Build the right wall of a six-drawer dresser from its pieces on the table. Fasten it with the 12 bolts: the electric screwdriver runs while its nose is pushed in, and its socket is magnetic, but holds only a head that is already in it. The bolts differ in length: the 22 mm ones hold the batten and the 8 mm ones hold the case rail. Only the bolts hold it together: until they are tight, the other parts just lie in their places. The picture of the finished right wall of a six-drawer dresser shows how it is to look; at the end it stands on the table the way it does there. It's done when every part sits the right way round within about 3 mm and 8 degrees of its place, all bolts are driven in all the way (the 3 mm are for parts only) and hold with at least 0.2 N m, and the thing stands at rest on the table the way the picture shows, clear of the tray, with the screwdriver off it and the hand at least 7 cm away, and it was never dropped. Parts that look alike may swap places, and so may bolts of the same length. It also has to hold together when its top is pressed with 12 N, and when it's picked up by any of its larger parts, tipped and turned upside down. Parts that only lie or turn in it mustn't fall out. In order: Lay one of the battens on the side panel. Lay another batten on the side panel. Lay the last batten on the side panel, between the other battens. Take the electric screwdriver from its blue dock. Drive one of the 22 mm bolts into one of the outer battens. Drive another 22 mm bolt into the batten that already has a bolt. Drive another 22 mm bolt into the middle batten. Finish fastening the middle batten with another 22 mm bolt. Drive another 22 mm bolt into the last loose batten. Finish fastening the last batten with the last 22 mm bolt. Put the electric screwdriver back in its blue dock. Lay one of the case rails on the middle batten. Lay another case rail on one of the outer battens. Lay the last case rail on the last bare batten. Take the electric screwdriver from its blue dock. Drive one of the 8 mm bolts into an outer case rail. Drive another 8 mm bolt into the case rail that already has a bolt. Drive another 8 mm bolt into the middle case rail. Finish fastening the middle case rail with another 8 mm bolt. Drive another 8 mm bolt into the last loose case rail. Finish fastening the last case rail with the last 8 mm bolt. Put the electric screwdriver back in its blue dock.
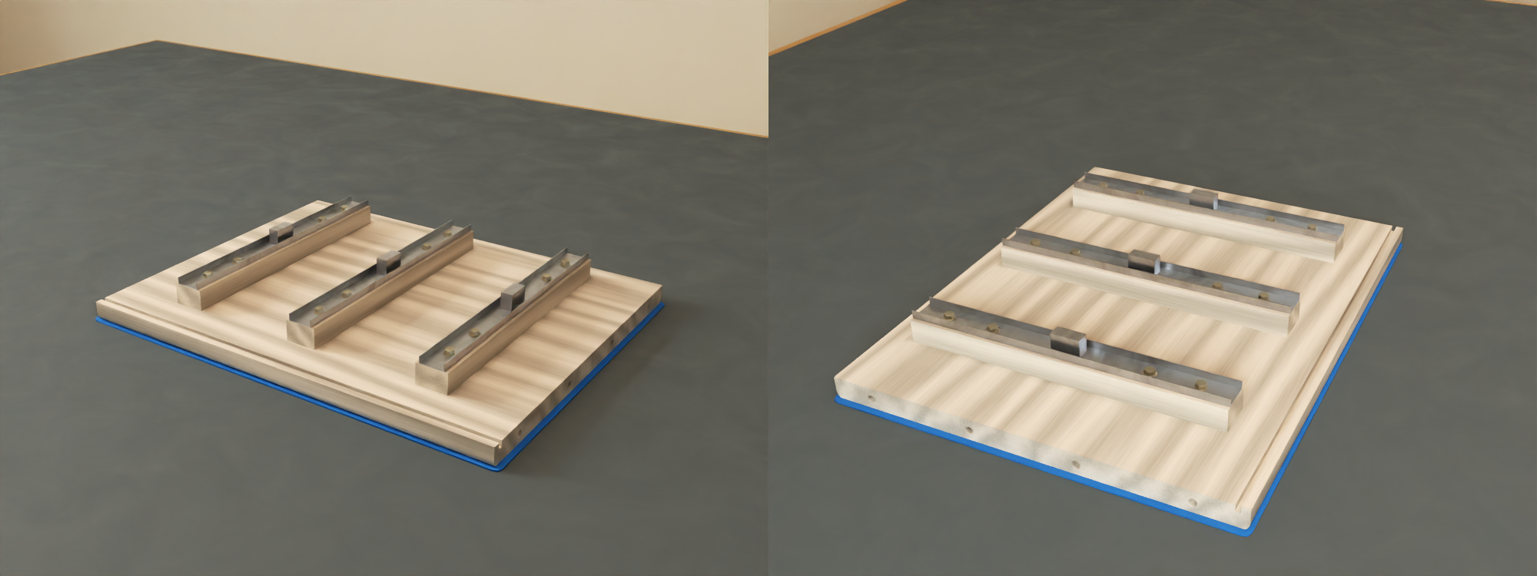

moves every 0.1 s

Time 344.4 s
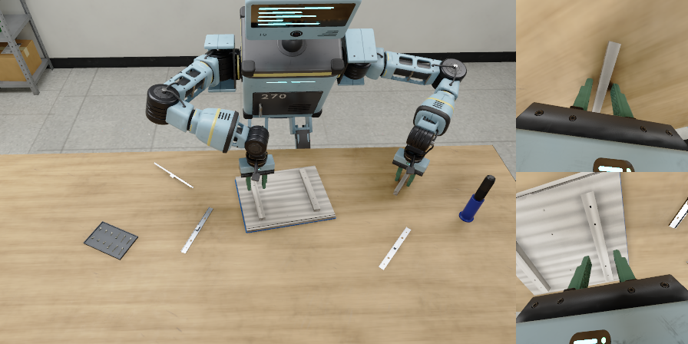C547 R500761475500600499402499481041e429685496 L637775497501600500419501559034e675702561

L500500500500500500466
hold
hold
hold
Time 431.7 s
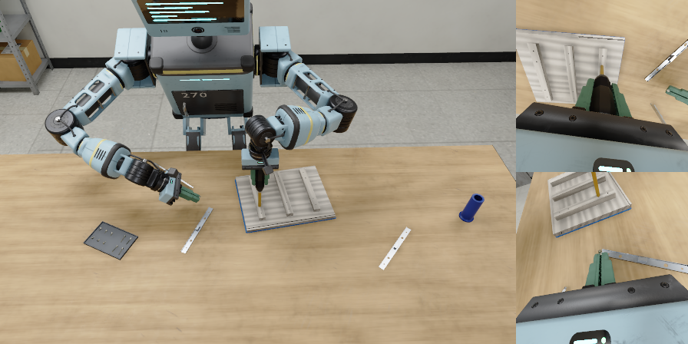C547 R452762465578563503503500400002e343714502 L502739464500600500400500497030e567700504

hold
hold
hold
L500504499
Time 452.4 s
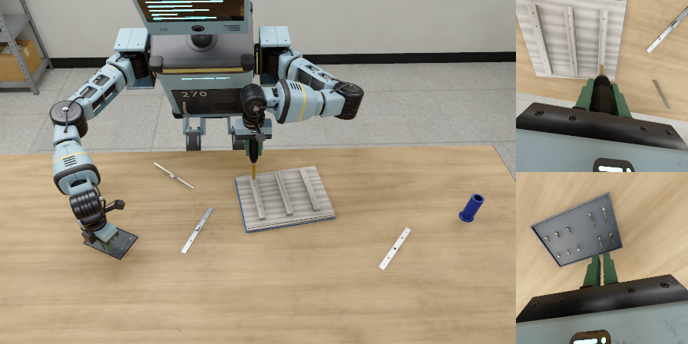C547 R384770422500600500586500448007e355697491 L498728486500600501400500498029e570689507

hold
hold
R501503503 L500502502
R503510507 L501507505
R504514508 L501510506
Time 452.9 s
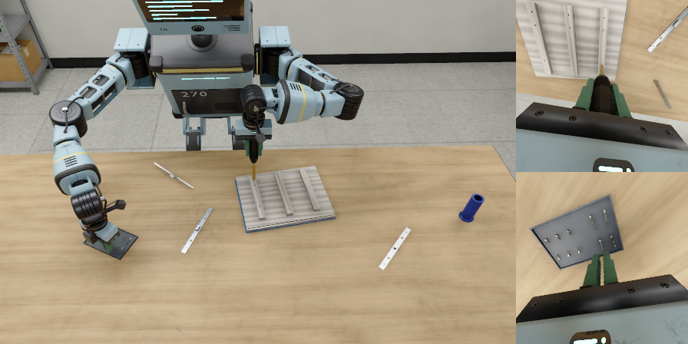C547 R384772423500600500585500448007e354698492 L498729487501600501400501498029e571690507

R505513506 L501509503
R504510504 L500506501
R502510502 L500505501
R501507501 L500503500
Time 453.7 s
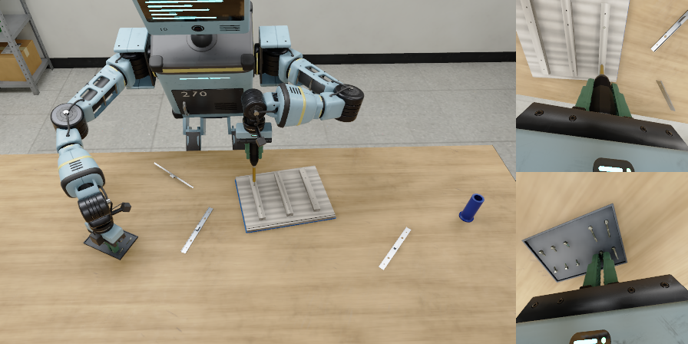C547 R386777425500600500586500448007e354701492 L498733487500600501400500498029e571692507

hold
R500500500500500500493
hold
hold
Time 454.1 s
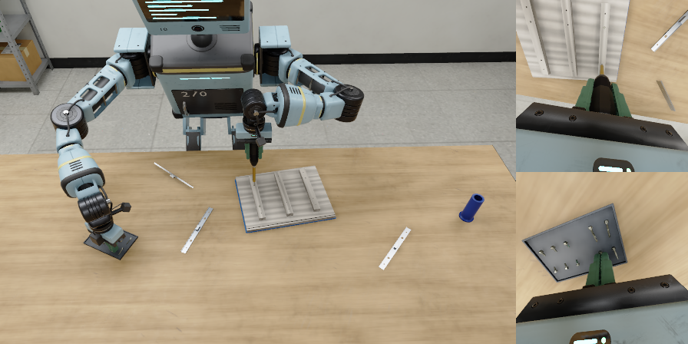C547 R386777425500600500586500448001e354701492 L498733488501600501400501498029e571692507

hold
hold
hold
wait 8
L500504499
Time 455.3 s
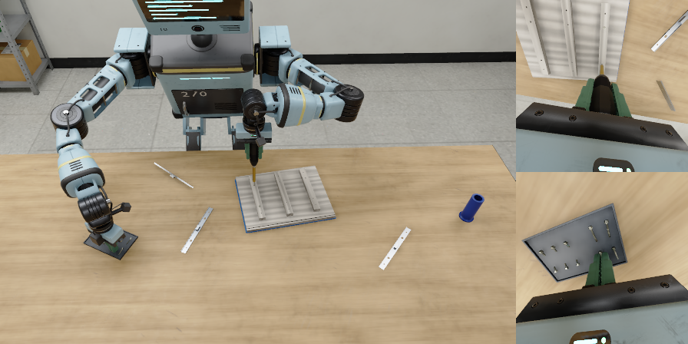C547 R386777425500600500586500448002e354701492 L498733488501600501400501498029e571692507

L499505500
hold
L499501500499500500500
L499499499
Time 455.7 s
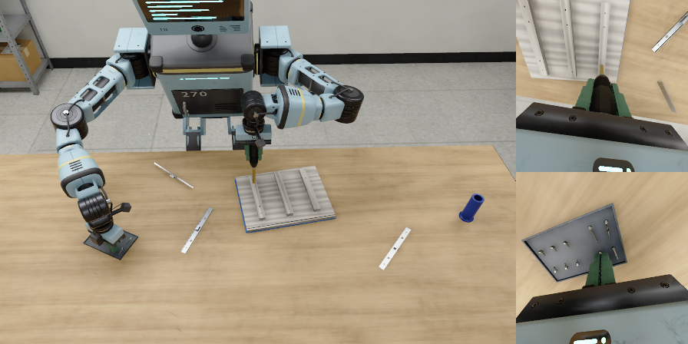C547 R386777425500600500586500448002e354701492 L498735488501600500400501498029e571693507

L500499498
L502499499
hold
L502499501
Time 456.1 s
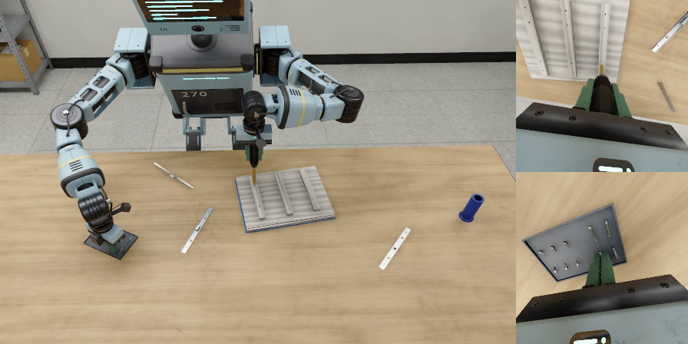C547 R386777425500600500586500448002e354701492 L498735487500600500400500498029e572693508

L501499501
L500499502
L499500501500500499500
L498500500
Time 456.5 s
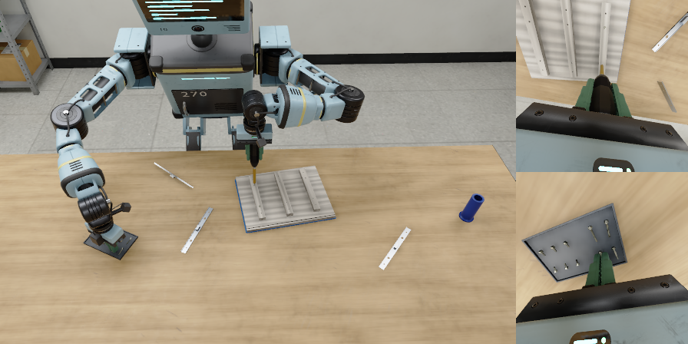C547 R386777425500600500586500448002e354701492 L498735488501600500400501498029e572693508

hold
L499499499
L500499499
L501499499
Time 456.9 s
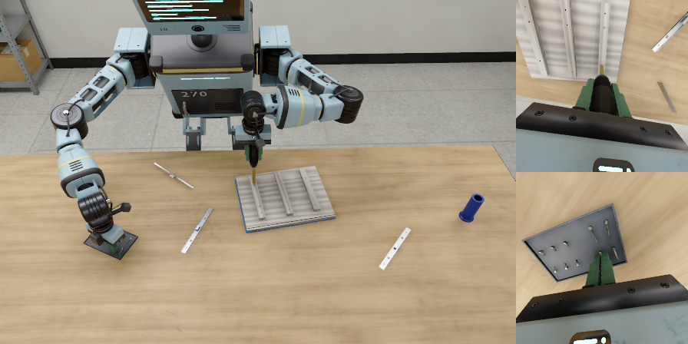C547 R386777425500600500586500448002e354701492 L498735488501600500400501498029e571693507

hold
L501500500
hold
hold
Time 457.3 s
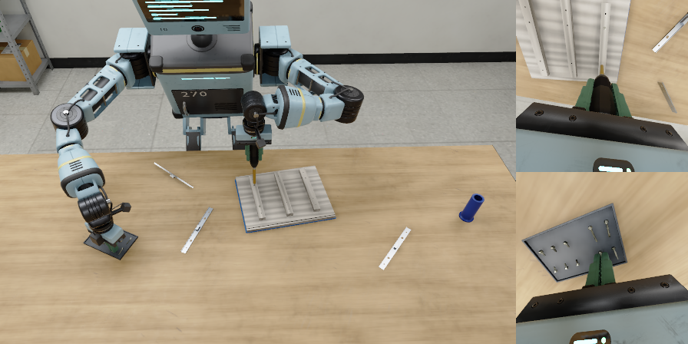C547 R386777425500600500586500448002e354701492 L498735487501600500400501498029e571693507

L500499500
hold
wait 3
L500500500
L500502500
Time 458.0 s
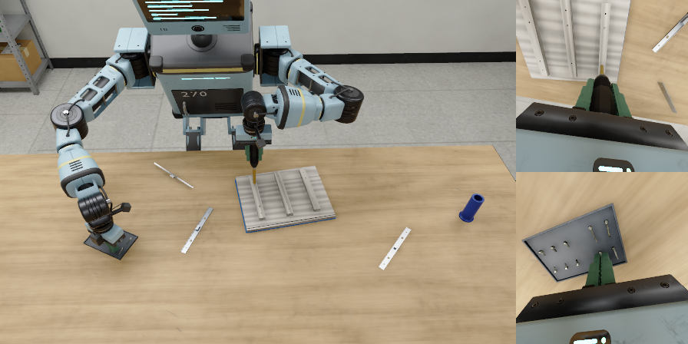C547 R386777425500600500586500448002e354701492 L498735487501600500400501498029e571693507

L500504500
L500504500
L500504500
L501504500
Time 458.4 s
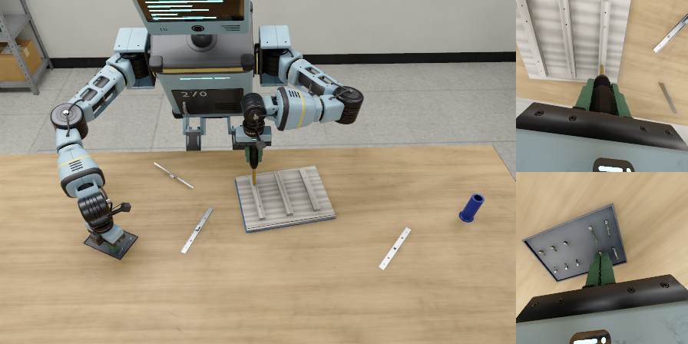C547 R386777425500600500586500448002e354701492 L498737488501600500400501498029e571694508

L501504500
hold
hold
L500503499
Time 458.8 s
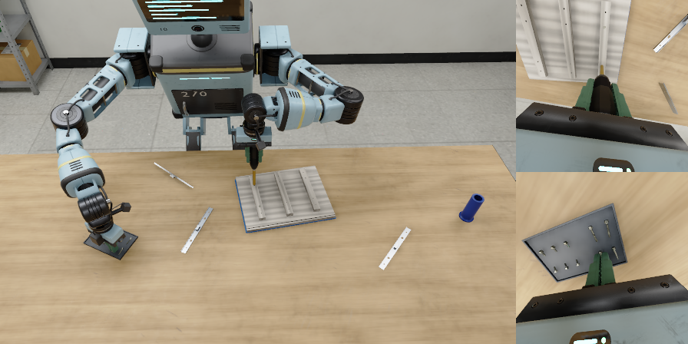C547 R386777425500600500586500448002e354701492 L498737488501600500400501498029e572695508

hold
hold
L501503500
L501504500
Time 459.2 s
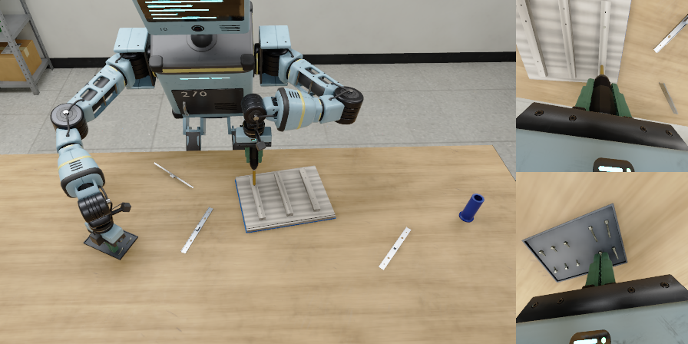C547 R386777425500600500586500448002e354701492 L498737487501600500400501498029e571695508

hold
hold
hold
hold
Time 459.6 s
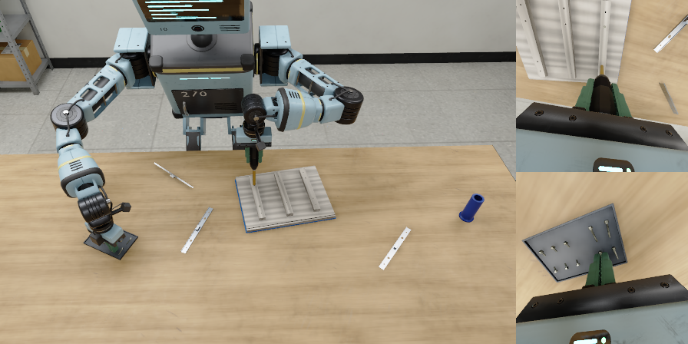C547 R386777425500600500586500448002e354701492 L498738488501600500400501498029e572695508

hold
hold
hold
Le494534498
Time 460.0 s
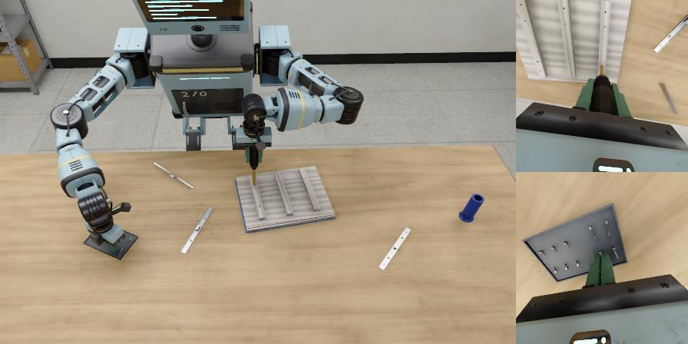C547 R386777425500600500586500448002e354701492 L498737488501600500400501498029e572695508

hold
hold
hold
R500498500
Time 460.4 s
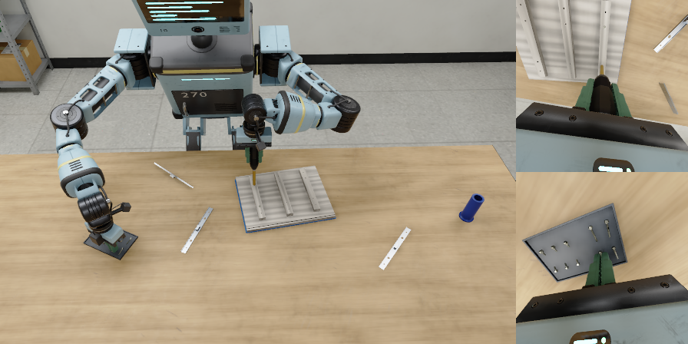C547 R386777425500600500586500448002e354701492 L498738488500600500400500498029e570703507

R502489501
R507479504501503498500
R518473512502508493500 L500504500
R529473520502513488500e483487509
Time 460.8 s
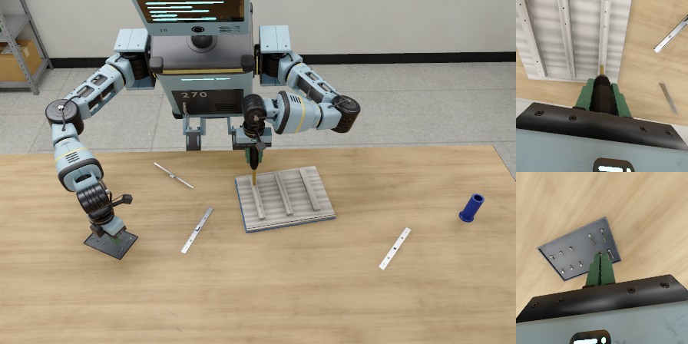C547 R391768429507600501581495442002e351698493 L498738488501600500400501498029e570703507

R538474525503517485500
R542477527504519483500
R544481526506519482500 L501503499
R544485525507519482500
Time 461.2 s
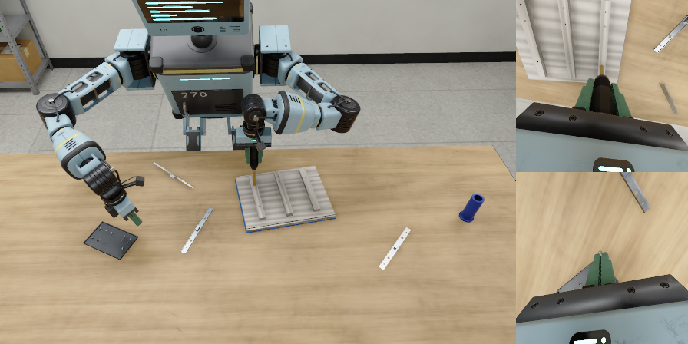C547 R409758440531595502559483421002e344695498 L498738488501600500400501498029e570703507

R544489526508519482500
R545491528510519481500 L500504499
R544495528511518481500e492510508
R544501528512517481500
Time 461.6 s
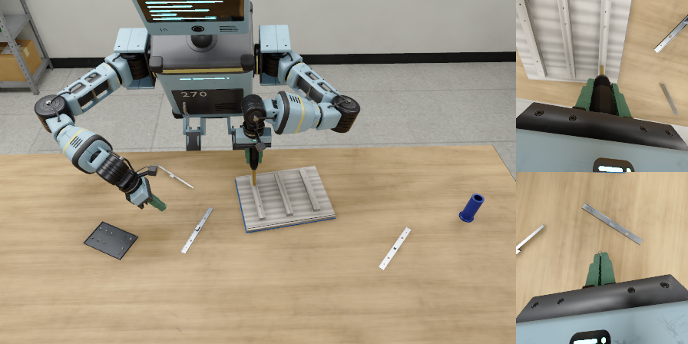C547 R429755451556583503530483406002e340699501 L498738488501600500400501498029e570703507

R543507528513516481500 L501503500
R542511527514515482500
R538512523512513485500e502518501
R533512519510510488500 L500504499
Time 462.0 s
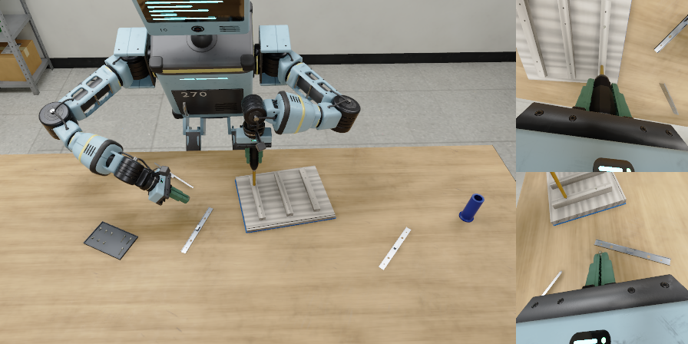C547 R446759462574567504507497400002e340707502 L498738488501600500400501498029e570703507

R525510512506506492500
R518507505
R509505502500501499500
hold
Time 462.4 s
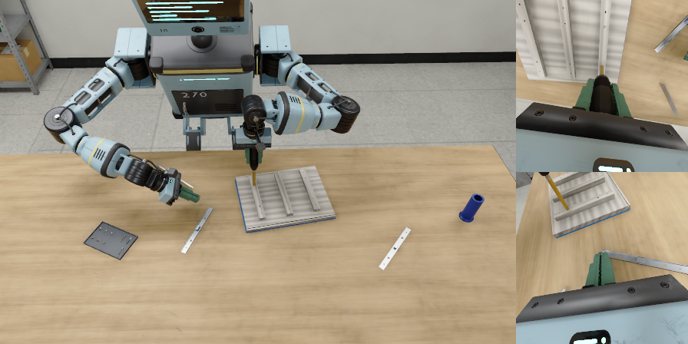C547 R452762465578563503503500400002e343711501 L498738487501600501400501498029e570704507

R500500500500500500500
hold
hold
L501504500
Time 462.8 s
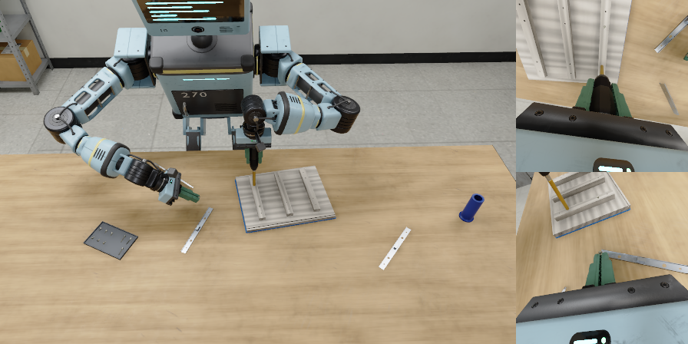C547 R452761465578563503503500400002e343711501 L498739487501600501400501498029e570704507

hold
hold
hold
hold
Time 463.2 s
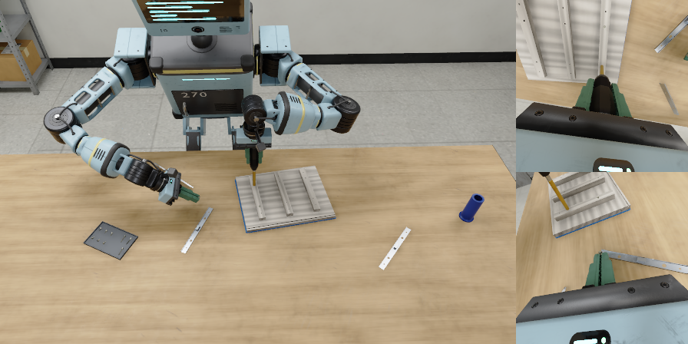C547 R452761465578563503503500400002e343711501 L498739488500600500400501498029e570704507

hold
hold
hold
L500504499
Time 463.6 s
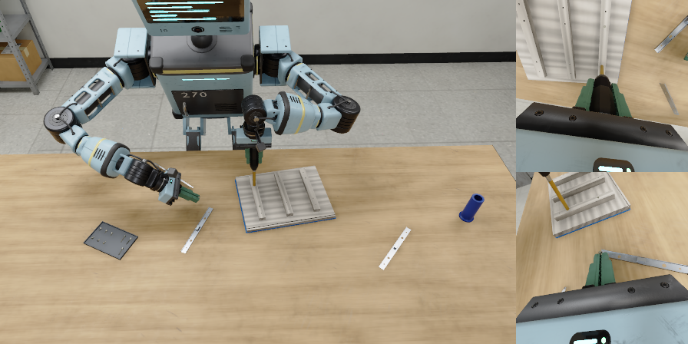C547 R452761465578563503503500400002e343711501 L498739488501600500400501498029e570704507

hold
hold
hold
hold
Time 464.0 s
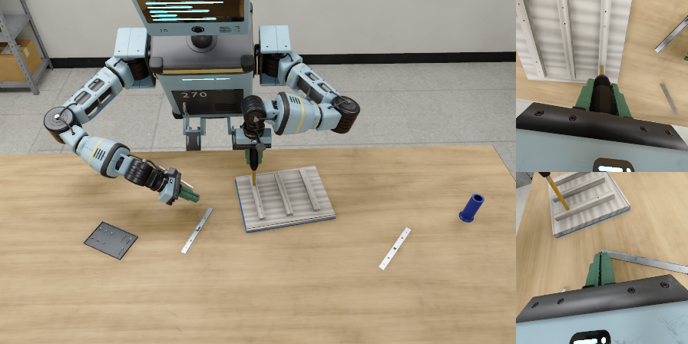C547 R452761465578563503503500400002e343711501 L498739487501600501400501498029e570704507

hold
hold
L501504500
hold
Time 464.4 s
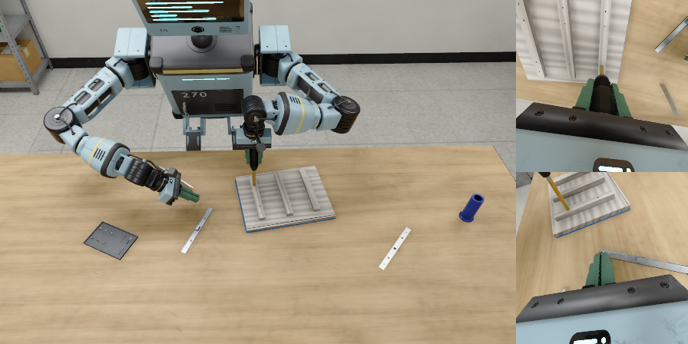C547 R452761465578563503503500400002e343711501 L498739488501600500400501498029e570704507

hold
hold
hold
hold
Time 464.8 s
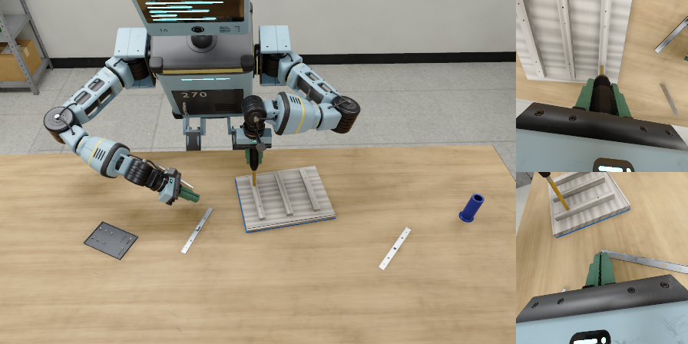C547 R452761465578563503503500400002e343711501 L498739488500600500400500498030e570704507

hold
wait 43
L500503499
L500494499e500491499
L500482499e501479498
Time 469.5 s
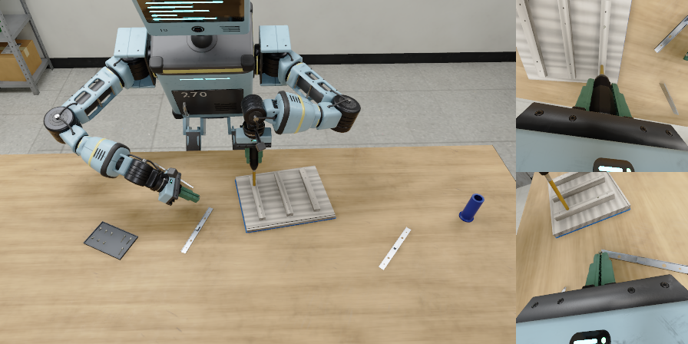C547 R452761464578563503503500400002e343710501 L498737487501600500400501498030e570703507

L496474495499500504500e505471501
L491471490499500511500e507475504
R500500500 L484479482499500519500
L479492474500500526500
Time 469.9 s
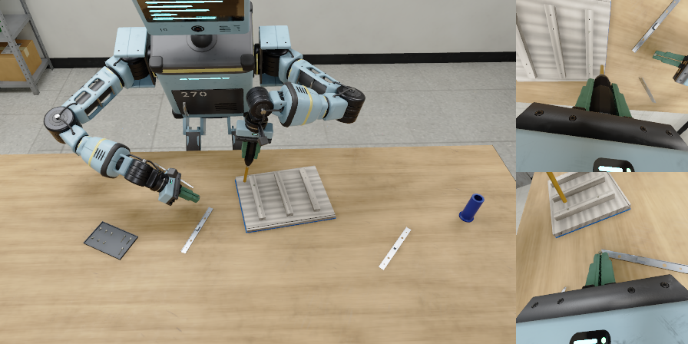C547 R452762465578563503503500400002e343710501 L493728482481598499402481498030e573695509

L476501470499500530500
L476505469499500531500
L476507471499501530500
L477510474498500527500
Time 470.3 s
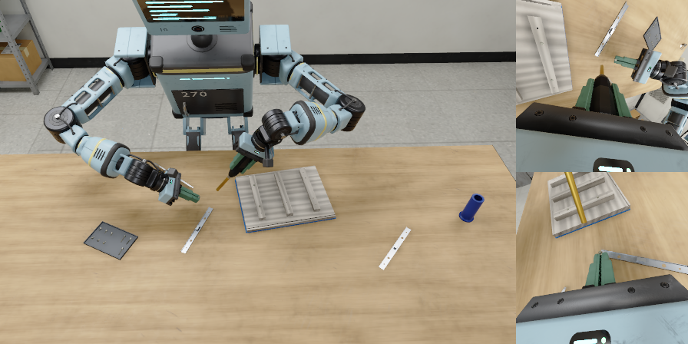C547 R452761464578563503503500400002e343710501 L483730469441580499420441499029e575706513

L480512483499499519500
L484512493499500510500
L490507499499500504500
hold
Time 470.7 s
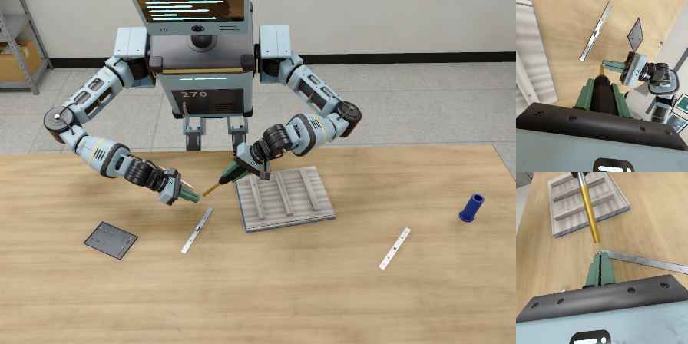C547 R452761464578563503503500400002e343710501 L477734466430572498428430499029e574714514

hold
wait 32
R501500500
R504498501
R507497501
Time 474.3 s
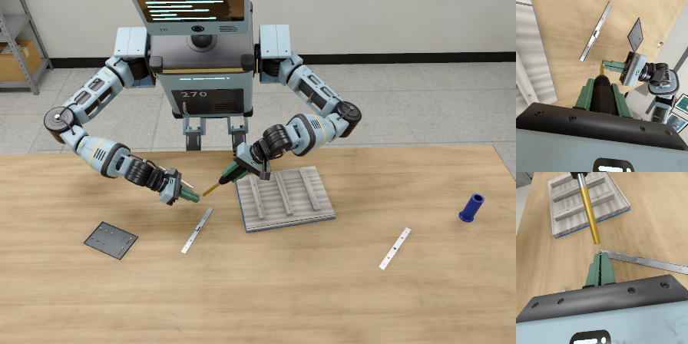C547 R453761465578563503503501400002e343710501 L477734466430572498428430499029e574714514

R507496501
R504497500
R502497500
R502497500
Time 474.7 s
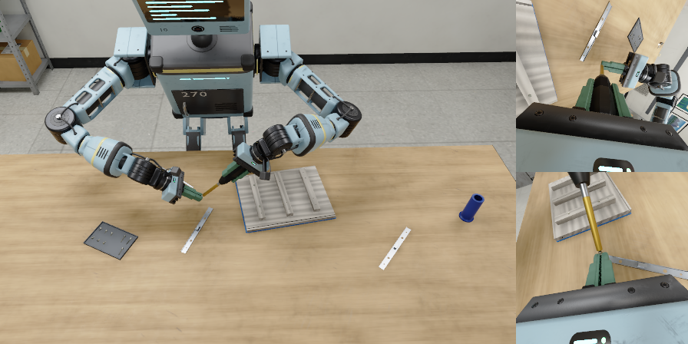C547 R455760465578563503503500400002e344710500 L477734466430572498428430499029e574714514

R502498501
R503499501
R503499499
R503500498
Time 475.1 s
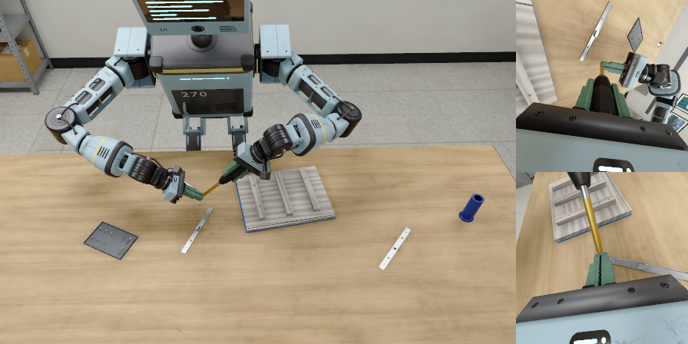C547 R456760465578563503503500400002e345709499 L477734466430571498429430499029e574714514

R502500500500500500500
R501500502500500502500 L499501500502500501500
R500499501499500506500 L498500500505496501500
R501498500499500510500 L499500500509491501500
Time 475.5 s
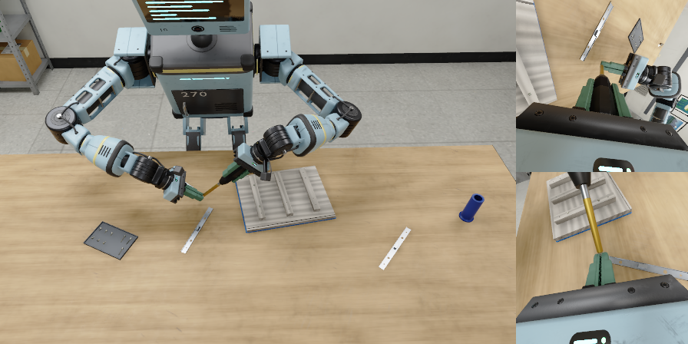C547 R456760465575566503503500400002e346707498 L477734466430572498428430494029e574714514

R501497500500500511500 L499500500515484501500
R500497500500500510500 L499500500521479502500
R500497500500500506500 L499500500524476502500
R501499500 L499500500525475502500
